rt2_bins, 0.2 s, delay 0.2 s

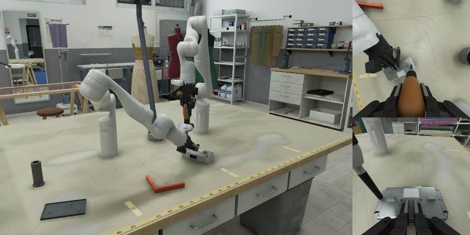R 399 -17 73, -24 78 -57, 96 29 0, 8. L 323 -4 249, 0 0 -100, -99 14 0, 36. Camera 1424 -866 599, -78 56 -27, 58 81 0

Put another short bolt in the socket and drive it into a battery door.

0 128 128 128 128 128 128 228 128 127 127 130 128 128 196
